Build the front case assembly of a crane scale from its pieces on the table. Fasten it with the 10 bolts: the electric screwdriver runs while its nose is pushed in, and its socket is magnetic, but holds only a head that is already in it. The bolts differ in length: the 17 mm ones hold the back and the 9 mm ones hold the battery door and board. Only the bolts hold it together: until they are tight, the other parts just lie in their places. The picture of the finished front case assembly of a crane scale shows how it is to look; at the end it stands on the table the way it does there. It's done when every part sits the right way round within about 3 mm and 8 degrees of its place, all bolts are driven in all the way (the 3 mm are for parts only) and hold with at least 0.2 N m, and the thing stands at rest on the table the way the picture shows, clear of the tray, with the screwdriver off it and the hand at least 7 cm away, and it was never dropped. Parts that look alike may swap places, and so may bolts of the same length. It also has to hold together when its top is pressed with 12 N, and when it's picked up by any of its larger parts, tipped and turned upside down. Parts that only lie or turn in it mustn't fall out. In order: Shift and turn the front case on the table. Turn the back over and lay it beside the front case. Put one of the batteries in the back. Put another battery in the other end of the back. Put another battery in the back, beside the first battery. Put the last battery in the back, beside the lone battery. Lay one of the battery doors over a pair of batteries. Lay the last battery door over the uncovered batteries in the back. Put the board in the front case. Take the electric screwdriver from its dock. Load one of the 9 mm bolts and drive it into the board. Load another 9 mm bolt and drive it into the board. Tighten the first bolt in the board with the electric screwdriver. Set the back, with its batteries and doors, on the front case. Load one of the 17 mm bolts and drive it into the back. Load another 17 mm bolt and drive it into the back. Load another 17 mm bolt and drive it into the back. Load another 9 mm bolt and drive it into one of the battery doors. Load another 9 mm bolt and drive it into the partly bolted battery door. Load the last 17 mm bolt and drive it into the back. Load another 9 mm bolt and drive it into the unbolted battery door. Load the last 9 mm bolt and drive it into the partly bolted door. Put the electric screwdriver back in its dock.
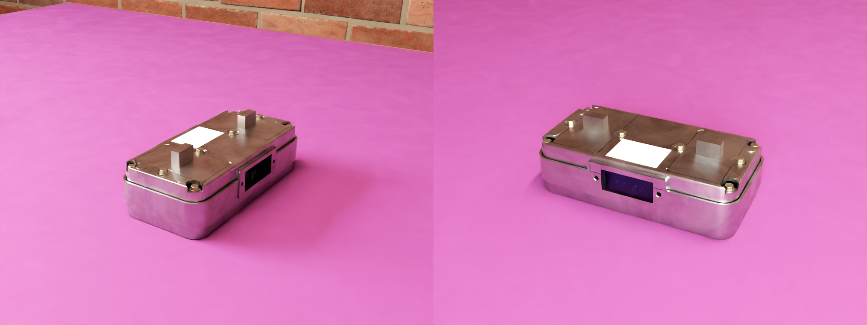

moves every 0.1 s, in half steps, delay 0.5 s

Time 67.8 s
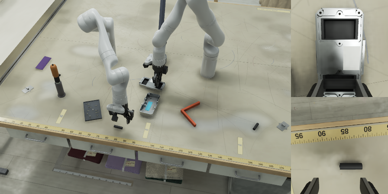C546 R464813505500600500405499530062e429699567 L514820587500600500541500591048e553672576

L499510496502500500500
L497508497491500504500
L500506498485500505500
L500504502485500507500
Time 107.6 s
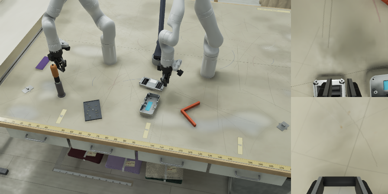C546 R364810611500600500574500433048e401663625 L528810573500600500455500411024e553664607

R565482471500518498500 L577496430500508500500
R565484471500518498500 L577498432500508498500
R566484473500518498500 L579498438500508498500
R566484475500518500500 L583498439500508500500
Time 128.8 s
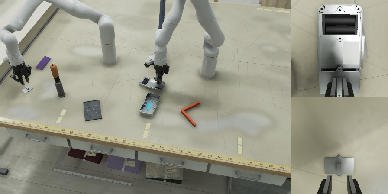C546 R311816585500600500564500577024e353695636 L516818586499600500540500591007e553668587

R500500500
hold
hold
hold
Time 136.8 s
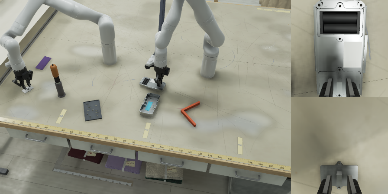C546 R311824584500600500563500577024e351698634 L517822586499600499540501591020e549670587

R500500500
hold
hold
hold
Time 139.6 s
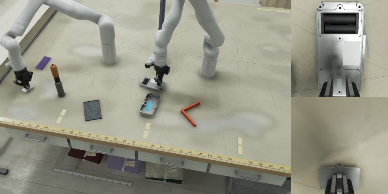C546 R311823584500600500563500577007e351698634 L517819586499600499541501591020e551669587

R577488430500534500500 L519474410
R579494430500536500500e538484449 L517480417502500500500
R578494428500536500500 L513484436502500500500
R578492428500536500500 L507488456
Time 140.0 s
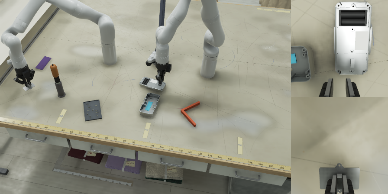C546 R320814576500600500574500568007e357691631 L519808575499600499540502591020e563664587

R579490430500536500500 L503494477
R582494433500536500500
R582494437500536500500 L500500500
R585492438500538500500
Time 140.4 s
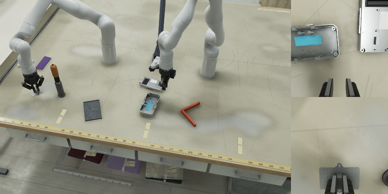C546 R337812562500600500589500545007e366687619 L523802557499600500541501591020e571664580

R586490444500538500500
R589490450500536500500
R591492458500536500500
R595492465500538502500
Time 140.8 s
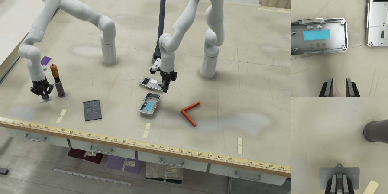C546 R356810545500600500599500516007e379684604 L524801553500600500541500591020e573665577

R596494473500538502500
R598496479498536500500
R597500487500536500500
R601496492500536500500
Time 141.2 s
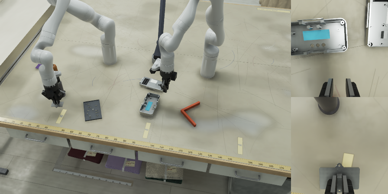C546 R373809536500600500600500492007e388682597 L524801553500600500541500591020e573665578

R604498500500536500500e582484490
R604500508500536500500
R605500512500534500500
R603498512500534500500
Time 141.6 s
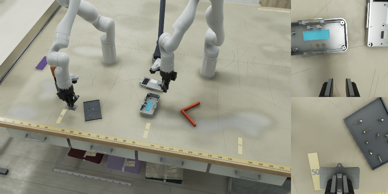C546 R394808530500600500593500464007e403680592 L524801553500600500541500591020e573665578

R601496513500534500500
R596496520500536500500
R594496527500536500500
R591496531500534500500
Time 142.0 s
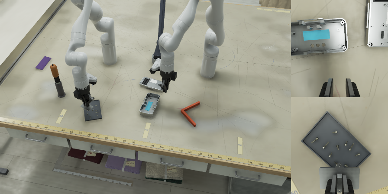C546 R419808531500600500578500438007e422676590 L524801553500600500541500591020e573665578

R586500538502534500500
R584498545500536500500
R579496550500536500500
R575500561500536500500
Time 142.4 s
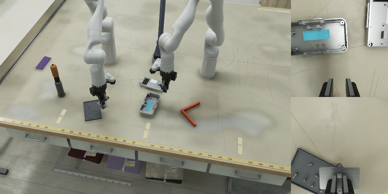C546 R437807535500600500562500421007e433674591 L524801553500600500541500591020e573665578

R569500563500534500500
R566500567500534500500
R560500569500534500500
R555502574502534500500
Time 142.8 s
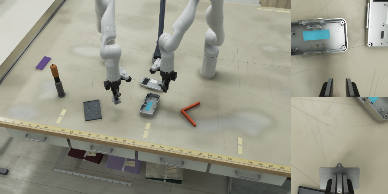C546 R456807544500600500539500408007e445671597 L524801553500600500541500591020e573665578

R554502576502532500500
R552500579500532500500
R550500579500530500500
R550500577500530500500
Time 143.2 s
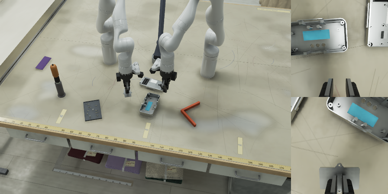C546 R472807560500600500510500401007e457666608 L524801553500600500541500591020e573665578

R549502575502530500500
R549506573502528500500
R544512568500528500500
R533526550500520500500
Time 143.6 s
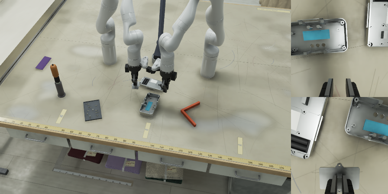C546 R483807576500600500486500401007e463664619 L524801553500600500541500591020e573665578

R519540529502512500500
R506542511
R502534502
R500520500500500500500
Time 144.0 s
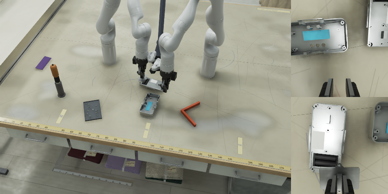C546 R492808590500600501467500405007e467663626 L524801553500600500541500591020e573665578

hold
hold
hold
hold
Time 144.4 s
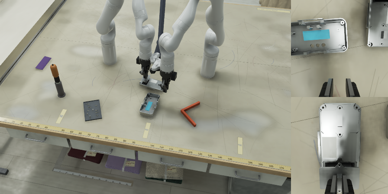C546 R496816596500600501460501408007e475666626 L524801553500600500541500591020e573665578

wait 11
R500504500501500504500
R500506500502500508500
R502508500505500511500
R502508500505502513500
R500510498505502513500
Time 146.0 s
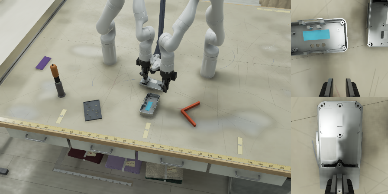C546 R496817596500600501460501408007e476667625 L524801553500600500541500591020e573665578

R502508500504500509500
R502506500
R502506500500500500500
R502506498497500495500
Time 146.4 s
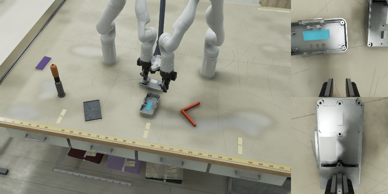C546 R496818596495600502460500408007e480669625 L524801553500600500541500591020e573665578

R500504500496500491500
R500504500495500487500
R500504500495500485500
R500504500494500489500
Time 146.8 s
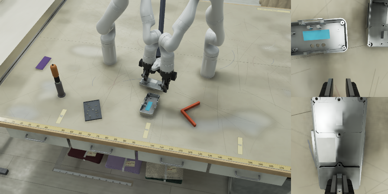C546 R496820596488599505459500409007e486672624 L524801553500600500541500591020e573665578

R500502498494500493500
hold
hold
hold
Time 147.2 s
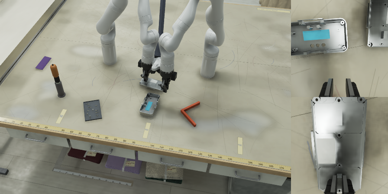C546 R496821596494600503459500409007e483670623 L524801553500600500541500591020e573665578

R500502498500500500500
hold
hold
hold
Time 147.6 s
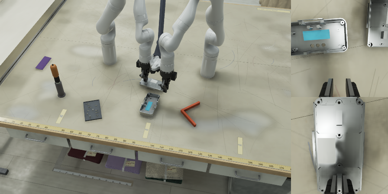C546 R496821596500600499459500409007e479669622 L524801553500600500541500591020e573665578

hold
hold
hold
hold
hold
hold
hold
hold
R500502498500500500515
R500502498500500500513
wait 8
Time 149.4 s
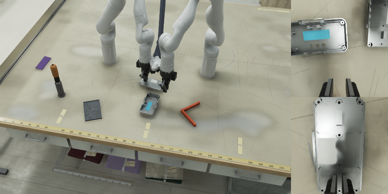C546 R496821596500600500459500409007e479669622 L524801553500600500541500591020e573665578

hold
hold
hold
hold
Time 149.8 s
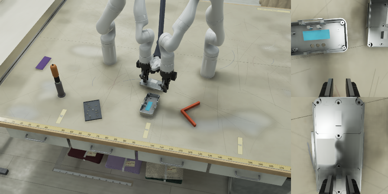C546 R496822595500600500459500409020e479669621 L524801553500600500541500591020e573665578

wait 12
R500498500
R502490500
R502480500
R497460495
R491442488500498500500e451470527
R474448465502492498500
R453470443503488497540
R439488427503486497540
R439494425503484497540
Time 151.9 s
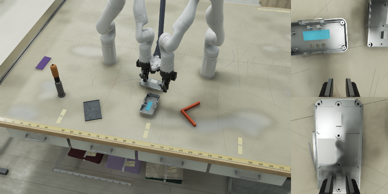C546 R496820595500600500459500409020e478668623 L524801553500600500541500591020e573665578

R434498422503484497523
R433496418503482497500
R431496417503482497500
R431496417503482495500
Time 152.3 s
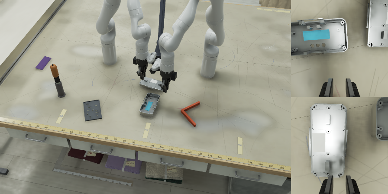C546 R490810588502600501464501407021e467663624 L524801553500600500541500591020e573665578

R433498418503482495500
R433498418503484497500
R430500421503482497500
R426498424503482495500
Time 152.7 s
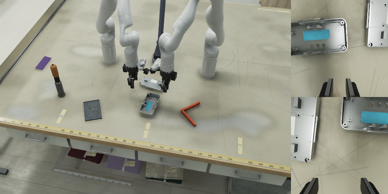C546 R477809572504600503476504403064e459665613 L524801553500600500541500591020e573665578

R420498432505482495500
R411498442505480495500
R406498453503480495500
R404498464503480495500
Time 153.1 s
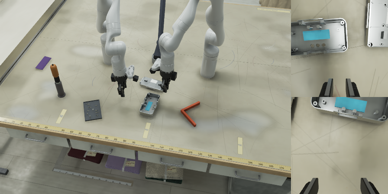C546 R462808554506600507490508401064e450669600 L524801553500600500541500591020e573665578

R400498475503480495500
R394500491505480495500
R392500501505480495500
R393502509503480497500
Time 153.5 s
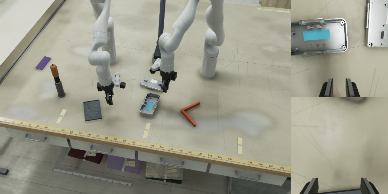C546 R445807539508599511505511401064e440676589 L524801553500600500541500591020e573665578

R397504516503482497500
R399504524503482495500
R396504531503482495500
R396502531503482497500
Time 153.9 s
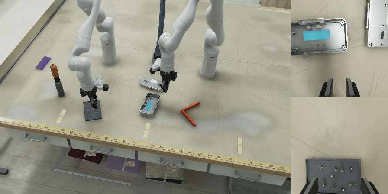C546 R423807533510598516520513403064e427681583 L524801553500600500541500591020e573665578

R395498527503484497500
R396498529505484497500
R397500533503482497500
R402504540503480497500
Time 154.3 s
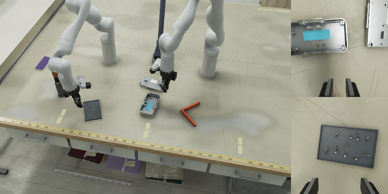C546 R401807536511597520534515407064e413685581 L524801553500600500541500591020e573665578

R405506552505480497500
R410502558505480495500
R415502568503482495500
R422504576503480495500
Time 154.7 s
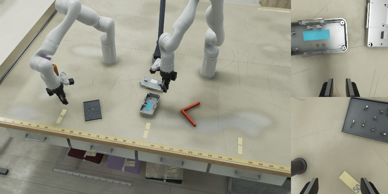C546 R376807543511596524548517414064e398690583 L524801553500600500541500591020e573665578

R436504582505480497500
R445502588505480497500e470486541
R453500592503480497500
R458502599503480497500
